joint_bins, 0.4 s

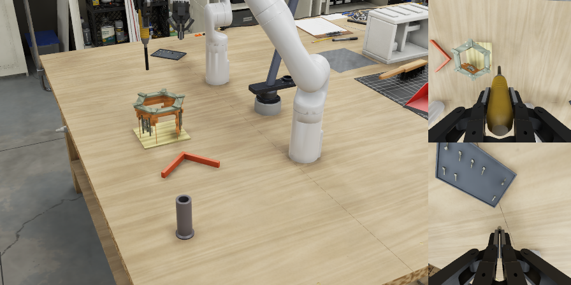R joints -98 28 -9 113 -6 56 -14, 101 -634 121, 15 29 -95, -95 30 -6, 2. L joints 50 39 -1 39 0 102 -52, 426 -109 373, 0 -1 -100, 3 -100 1, 30. Camera 864 1395 827, -36 -78 -51, -91 42 0

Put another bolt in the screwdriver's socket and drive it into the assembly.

120 109 106 139 134 156 194 0 128 128 128 129 128 127 128 0
